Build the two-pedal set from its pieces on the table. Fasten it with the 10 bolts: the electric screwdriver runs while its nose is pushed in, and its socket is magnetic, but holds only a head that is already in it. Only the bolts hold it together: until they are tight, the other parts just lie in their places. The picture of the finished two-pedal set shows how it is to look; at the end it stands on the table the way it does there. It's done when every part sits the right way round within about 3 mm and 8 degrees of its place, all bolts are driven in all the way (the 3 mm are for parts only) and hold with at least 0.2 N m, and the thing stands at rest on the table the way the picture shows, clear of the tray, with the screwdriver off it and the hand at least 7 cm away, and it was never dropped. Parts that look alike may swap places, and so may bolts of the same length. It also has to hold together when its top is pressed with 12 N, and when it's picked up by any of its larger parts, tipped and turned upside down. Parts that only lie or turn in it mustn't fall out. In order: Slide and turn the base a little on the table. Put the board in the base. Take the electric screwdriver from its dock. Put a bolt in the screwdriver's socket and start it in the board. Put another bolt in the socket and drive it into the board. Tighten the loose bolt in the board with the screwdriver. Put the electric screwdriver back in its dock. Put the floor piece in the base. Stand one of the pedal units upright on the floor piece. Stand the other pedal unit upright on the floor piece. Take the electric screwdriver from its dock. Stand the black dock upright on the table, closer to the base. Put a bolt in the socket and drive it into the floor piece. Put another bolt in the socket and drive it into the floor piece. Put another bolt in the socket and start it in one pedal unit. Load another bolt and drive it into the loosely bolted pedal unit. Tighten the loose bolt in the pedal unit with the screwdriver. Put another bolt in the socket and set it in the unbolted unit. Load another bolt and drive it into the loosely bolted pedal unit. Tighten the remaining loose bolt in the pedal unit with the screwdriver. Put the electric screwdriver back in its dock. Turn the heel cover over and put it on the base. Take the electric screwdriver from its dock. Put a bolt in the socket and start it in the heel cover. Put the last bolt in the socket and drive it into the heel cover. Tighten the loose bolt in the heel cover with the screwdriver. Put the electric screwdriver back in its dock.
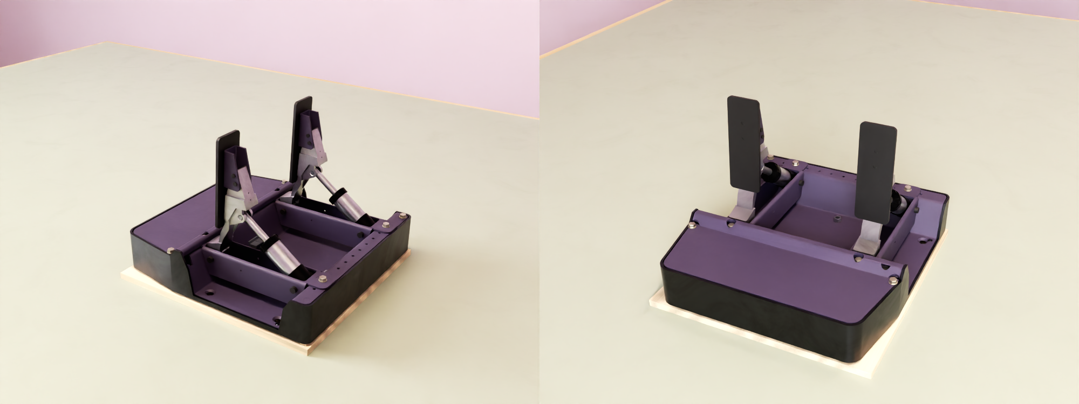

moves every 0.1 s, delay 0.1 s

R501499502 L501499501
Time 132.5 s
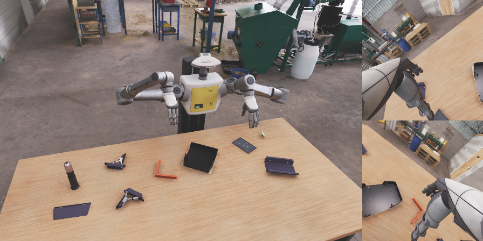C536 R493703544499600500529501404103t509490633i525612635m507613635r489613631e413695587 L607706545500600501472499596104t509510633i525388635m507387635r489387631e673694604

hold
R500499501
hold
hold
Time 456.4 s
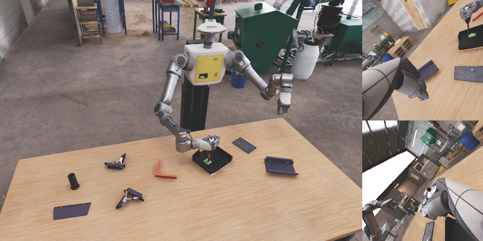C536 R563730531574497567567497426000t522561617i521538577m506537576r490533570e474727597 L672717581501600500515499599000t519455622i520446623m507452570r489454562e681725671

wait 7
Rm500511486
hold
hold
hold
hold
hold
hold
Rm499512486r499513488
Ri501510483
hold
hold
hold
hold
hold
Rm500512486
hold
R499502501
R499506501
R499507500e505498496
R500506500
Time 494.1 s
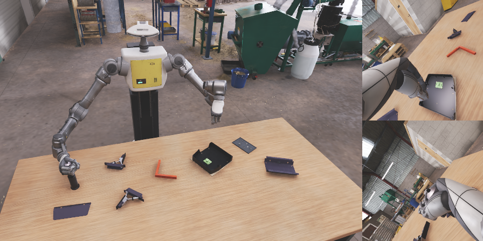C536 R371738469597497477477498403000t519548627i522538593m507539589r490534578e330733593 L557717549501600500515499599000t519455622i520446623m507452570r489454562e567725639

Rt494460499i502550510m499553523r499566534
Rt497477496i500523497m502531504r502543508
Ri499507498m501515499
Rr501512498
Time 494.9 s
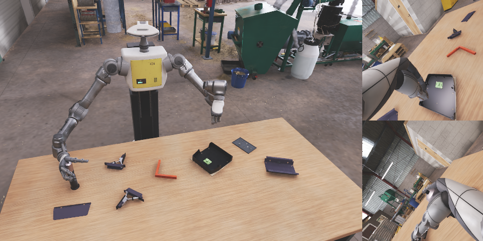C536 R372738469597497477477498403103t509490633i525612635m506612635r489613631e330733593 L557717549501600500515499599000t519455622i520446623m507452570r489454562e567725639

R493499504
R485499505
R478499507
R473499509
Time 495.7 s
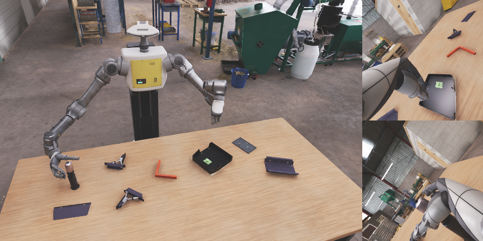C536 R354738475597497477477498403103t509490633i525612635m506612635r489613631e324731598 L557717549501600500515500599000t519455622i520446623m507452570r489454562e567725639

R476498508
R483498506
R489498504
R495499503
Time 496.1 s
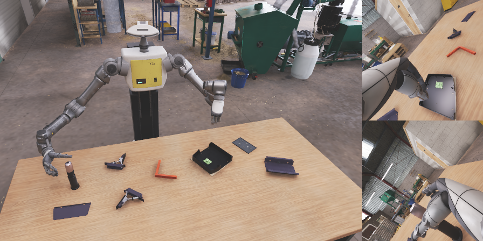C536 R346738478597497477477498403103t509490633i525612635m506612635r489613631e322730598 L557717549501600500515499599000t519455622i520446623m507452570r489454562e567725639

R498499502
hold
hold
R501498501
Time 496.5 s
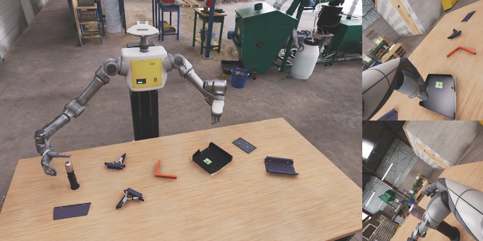C536 R344738478597497477477498403103t509490633i525612635m506612635r489613631e322730598 L557717549501600500515499599000t519455622i520446623m507452570r489454562e567725639

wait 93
R500494501
R500488501
R501479501e491491501
R501470501
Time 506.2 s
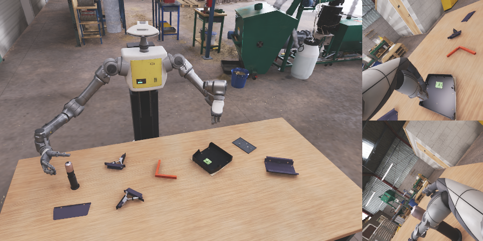C536 R344735478597497477477498403103t509490633i525612635m506612635r489613631e321729599 L557717549501600500515499599000t519455622i520446623m507452570r489454562e567725639

R501460502
R501454502
R501455502e482480502
R501462502
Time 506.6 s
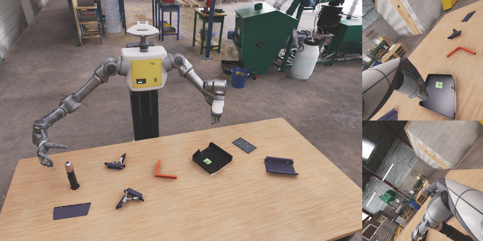C536 R344719478597498477477498403103t509490633i525612635m506612635r489613631e314723601 L557717549501600500515499599000t519455622i520446623m507452570r489454562e567725639

R501473501
R501482501
R501490501
hold
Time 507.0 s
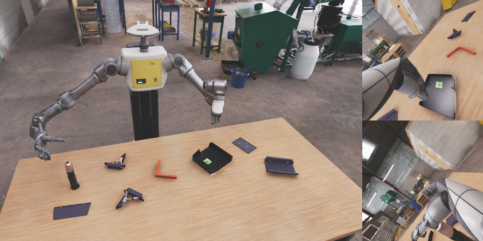C536 R344708478597497477477498403103t509490633i525612635m506612635r489613631e309716602 L557717549501600500515499599000t519455622i520446623m507452570r489454562e567725639

hold
hold
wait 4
B501504500
B502511500
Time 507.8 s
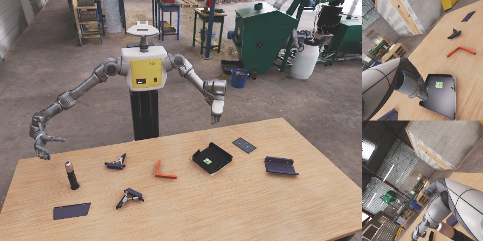C536 R344708478597497477477498403103t509490633i525612635m506612635r489613631e309716602 L557717549501600500515499599000t519455622i520446623m507452570r489454562e567725639

B503519500
B504525500
B505532500
B506538501
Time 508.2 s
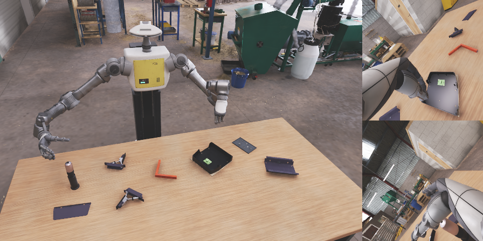C536 R351708479597497477477498403103t509490633i525612635m506612635r489613631e316716603 L564717550501600500515499599000t519455622i520446623m507452570r489454562e574725640

B508544501
B509550500
B509555500
B510559501
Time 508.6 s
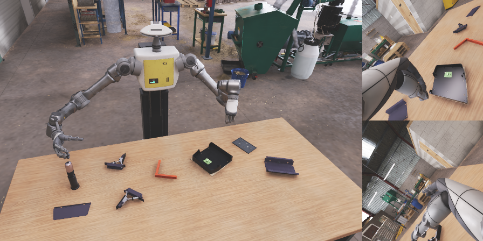C536 R373709481597497477477498403103t509490633i525612635m506612635r489613631e340716606 L585717553501600500515499599000t519455622i520446623m507452570r489454562e598725643

B511564501
B511567500
B512570500
B512571501
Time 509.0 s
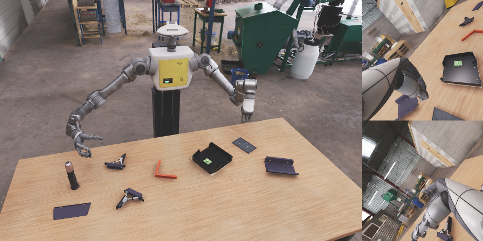C536 R400708485597497477477498403103t509490633i525612635m506612635r489613631e369716609 L613717557501600500515499599000t519455622i520446623m507452570r489454562e626725647

B512573501
B512574501
B513574501
B513573501
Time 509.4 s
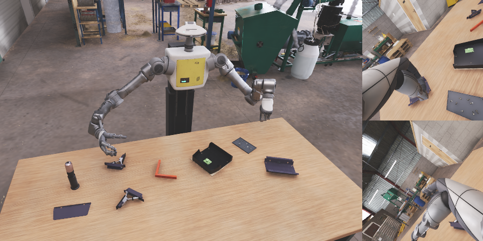C536 R428708488597497477477498403103t509490633i525612635m506612635r489613631e392716612 L640717560501600500515499599000t519455622i520446623m507452570r489454562e650725650

B512572500
B512570500
B511567501
B511564501
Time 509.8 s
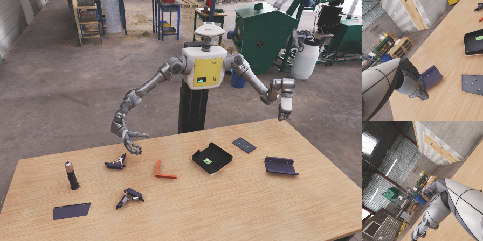C536 R463708492597497477477498403103t509490633i525612635m506612635r489613631e430717616 L674717565501600500515500599000t519455622i520446623m507452570r489454562e687725655

B510560500
B509555500
B508551501
B508545501
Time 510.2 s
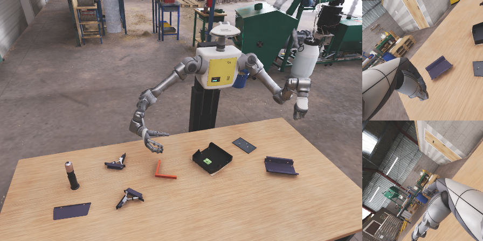C536 R485708495597497478477498403103t509490633i525612635m506612635r489613631e449717619 L697717568501600500515499599000t519455622i520446623m507452570r489454562e706725657

B507539500
B506532500
B504526500
B503519500
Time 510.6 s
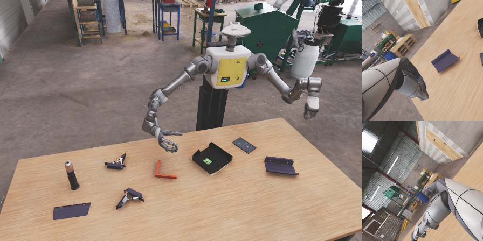C536 R504708497597497478478498403103t509490633i525612635m506612635r489613631e468717621 L716717571501600500514500599000t519455622i520446623m507452570r489454562e726725660

B502512500
hold
hold
hold
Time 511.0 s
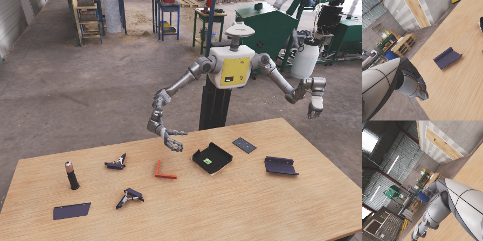C536 R508708498597497478478498403103t509490633i525612635m506612635r489613631e472717621 L720717571501600500514500599000t519455622i520446623m507452570r489454562e729725661

hold
hold
hold
hold
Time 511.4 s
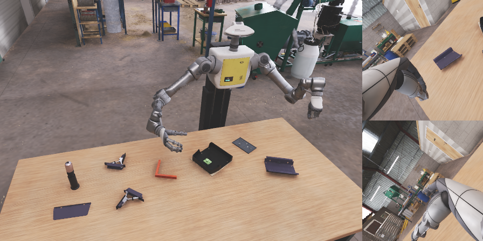C536 R508708498597497478478498403103t509490633i525612635m506612635r489613631e471717621 L719717571501600500514499599000t519455622i520446623m507452570r489454562e729725661

hold
hold
hold
hold
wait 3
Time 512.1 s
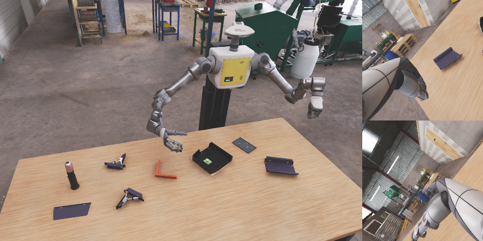C536 R508708498597497478478498403103t509490633i525612635m506612635r489613631e471717621 L719717571501600500514499599000t519455622i520446623m507452570r489454562e729725661

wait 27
Rm500499500
Ri497500500m499484499r499491501
Ri494500500m499451483r499460495
Ri493500499m500443462r500435467
Ri495500499m501458450r501446446
Rm502484464r502475453
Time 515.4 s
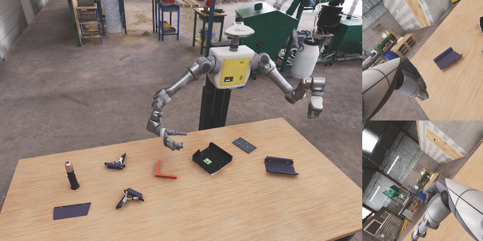C536 R508708498597497478478498403081t509490633i519612635m505563617r487568623e471717621 L719717571501600500514499599000t519455622i520446623m507452570r489454562e729725661

Rm501496484r501495476
Rm500499495
Rr500501495
hold
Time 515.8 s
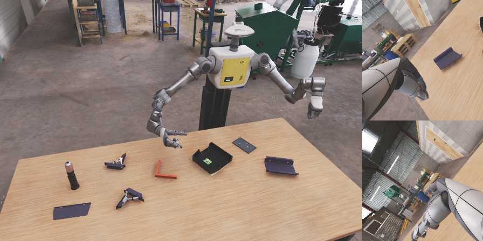C536 R508708498597497478478498403073t509490633i517612634m507547580r489542575e471716621 L719717571501600500514499599000t519455622i520446623m507452570r489454562e729725661

hold
hold
R504502501500499501500
R512508499501497503500
R523516497502495507500e511505487
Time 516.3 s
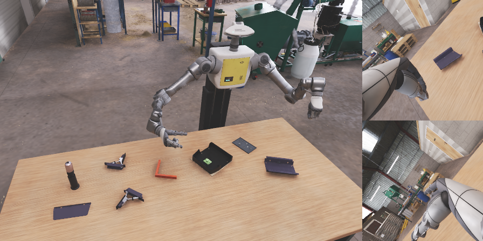C536 R508709498598498478478498402073t509490633i517612634m506547580r489544572e472717621 L719717571501600500514499599000t519455622i520446623m507452570r489454562e729725661

R533524495502493510500
R544533495503490513500e521508478
R553539495504488517500e526508473
R562543495504485521500e531506468
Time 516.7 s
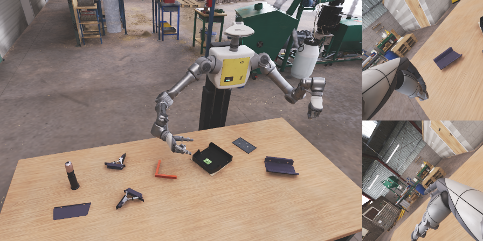C536 R521720495599511489489499401073t509490633i517612634m506547580r489544572e477719614 L719717571501600500514499599000t519455622i520446623m507452570r489454562e729725661

R569545496504483525500e536503463
R573545498503481529500e542501460
R573541500502480533500e547497458
R571535500500480538500e553492456
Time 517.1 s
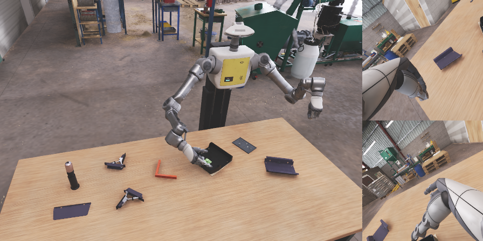C536 R552743493586548518516508402073t509490633i517612634m506547580r489544572e496721595 L719717571501600501514499599000t519455622i520446623m507452570r489454562e729725660

R567526498497480542500e558486456
R561514495494481545500e563480457
R556501494492484547500e567475460
R556487495489489548500
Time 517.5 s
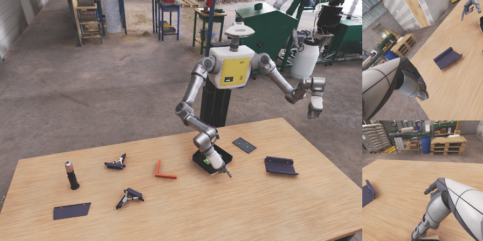C536 R577755491536587535534522409073t509490633i517612634m506547580r489544572e521714577 L719717571501600501514499599000t519455622i520446623m507452570r489454562e729725661

R562479501486496547500e575475474
R575478514482505541500
R586485531478512530500e576492496
R587495544475514517500e565498505
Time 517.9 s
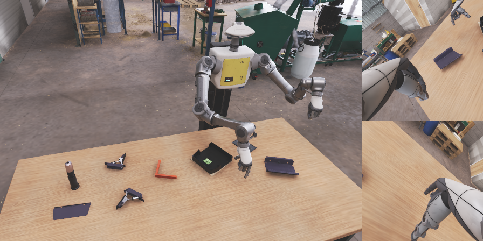C536 R599749491482596522523526406073t509490633i517612634m506547580r489544572e543707569 L720717571501600501514499599000t519455622i520446623m507452570r489454562e729725661

R581502551475513507500e556504511
R573504554476510499500e549507515
R566503554477508494500e542508516
R560500553479505490500e537506516
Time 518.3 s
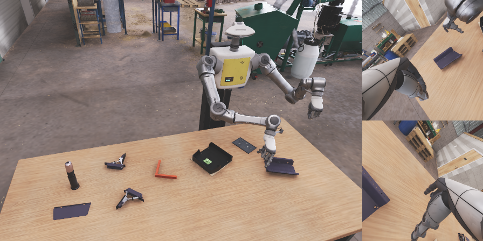C536 R633748508468594493502493400073t509490633i517612634m506547580r489544572e566708572 L720717571501600500514499599000t519455622i520446623m507452570r489454562e729725661

R552499551481503488500e532506516
R544497547483501488500e528504515
R535496542486500488500e523503513
R528496536489499489500e519502511
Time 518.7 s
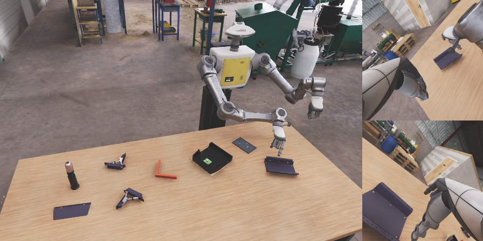C536 R658748527481592466493464407073t509490633i517612634m506547580r489544572e580711578 L720717571501600500514500599000t519455622i520446623m507452570r489454562e729725661

R520496527492499492500
R513497518494499494500e511501506
R506498510
hold
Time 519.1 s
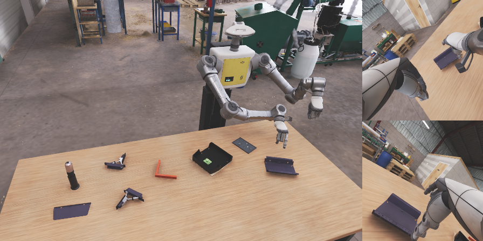C536 R669746538493587452489452413073t509490633i517612634m506547580r489544572e586712581 L720717571501600500514500599000t519455622i520446623m507452570r489454562e729725660

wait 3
R499499501
hold
hold
R498502501
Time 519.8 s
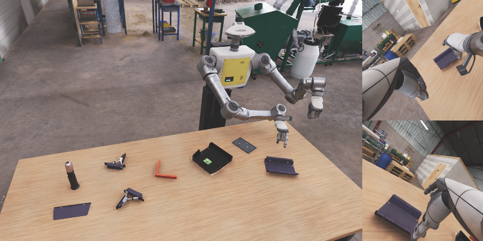C536 R669746538493588453489452413073t509490633i517612634m506547580r489544572e587712581 L720717571501600500514500599000t519455622i520446623m507452570r489454562e729725661

R498507501t500503501i499495502
R498516500t501506501i499490502
R498524500t502509500i500487501
R498532499t501510500i500489500
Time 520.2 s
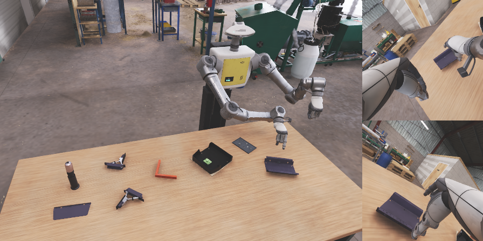C536 R669751538493588453489452413064t509495634i516604636m506547580r489544572e586713582 L720717571501600500514500599000t519455622i520446623m507452570r489454562e729725661

R497537497t501509500i500492500e502511510
R497534495t502510500i500491500
R497528495t502510500i500490500
R498518496t502510500i500491500
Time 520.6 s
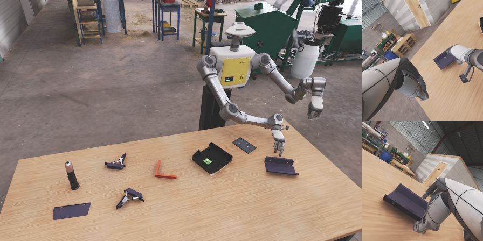C536 R668766537492588452489452413045t512508634i516591636m506547580r489544572e587718586 L720717571501600500514500599000t519455622i520446623m507452570r489454562e729725661

R499510496t502510500i500491500
Rt502510500i500490500
Rt501508500i500489499
Rt501507500i500493499
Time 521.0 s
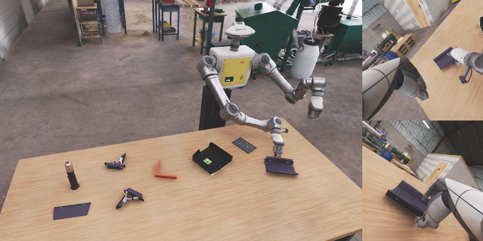C536 R668770535493588453489452413024t514521634i516577636m506547580r489544572e588720588 L720717571501600500514500599000t519455622i520446623m507452570r489454562e729725661

R498499500t501508500i500494500
Rt502509500
Rt501503500i500496500
Rt501503500i500497500
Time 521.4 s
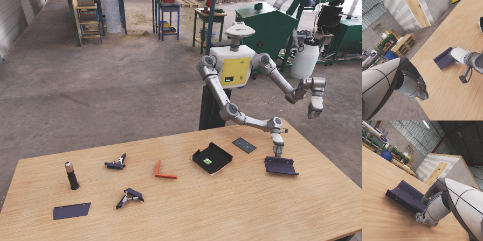C536 R668770535493588453489452413013t515529634i517572636m506547580r489544572e587720588 L720717571501600500514500599000t519455622i520446623m507452570r489454562e729725661

Rt500502499i500495499r500500499
Rt501507499i501491498m500500498r500500497
Rt501511497i502487496m500500496r500500497
Rt500509498i501491497r500500497
Rt499495501i498508502m500500503r500500502
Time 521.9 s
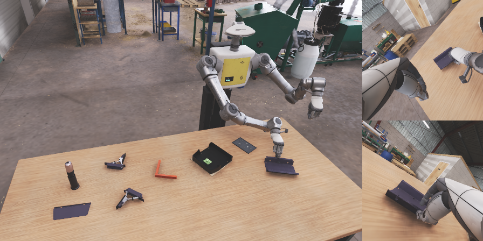C536 R668770535493588453489452413000t517538632i518560633m507547577r489544569e587720588 L720717571501600500514500599000t519455622i520446623m507452570r489454562e729725661

Ri498511503m500500502
Rm500500503
hold
Rm500500501
